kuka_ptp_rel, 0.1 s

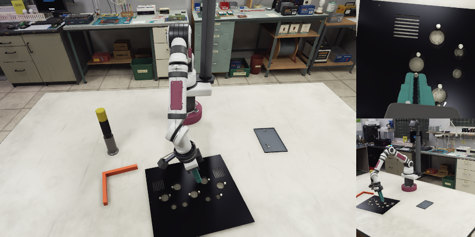R joints 5 47 95 7 53 -136, 416 28 36, -7 27 -96, 98 21 -2, 6. Camera 883 -28 675, -78 -1 -62, 2 100 -3

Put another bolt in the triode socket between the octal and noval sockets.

PTP_REL {A1 0.00, A2 0.42, A3 -0.05, A4 0.25, A5 -0.41, A6 -0.07}
GRIP(0.4)
